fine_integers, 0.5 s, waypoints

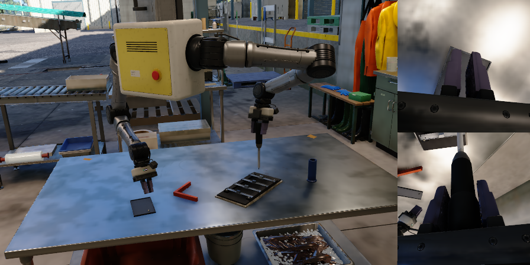R 324 -250 316, -27 0 -96, 0 -100 0, 34. L -60 71 109, -20 -42 -88, -91 41 1, 10. Base. Camera -1052 -995 819, 75 59 -31, 60 -80 -5
32364,-25009,31553,-31094,-20,4196,3448,-5975,7091,10914,14673,-22762,3529,1044,0,0,0

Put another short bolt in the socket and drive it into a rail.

32337,-24904,24527,-31092,-11,4178,37,-5964,7093,10918,14673,-22761,3532,1044,6,-6,0
